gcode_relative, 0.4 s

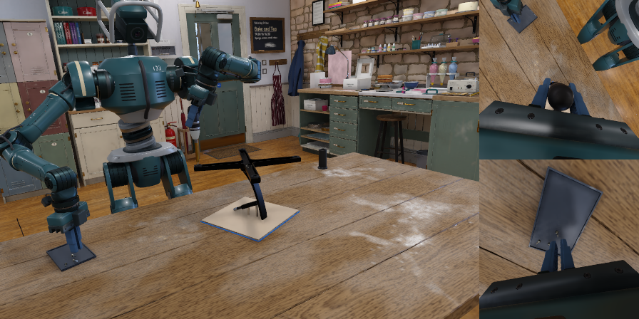R 448 -342 37, 0 0 -100, -73 68 0, 7. L 453 52 351, -30 -32 -90, -74 68 0, 34. Base. Camera 1445 -339 515, -84 47 -27, 50 86 -6

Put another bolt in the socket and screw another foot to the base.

T1 G91 G1 X0.4 Y-0.7 Z-7.4 A-0.2 B-0.1 C-1.3 S8.7
T2 G91 G1 X0.0 Y0.0 Z0.0 A0.0 B0.0 C0.0 S0.0
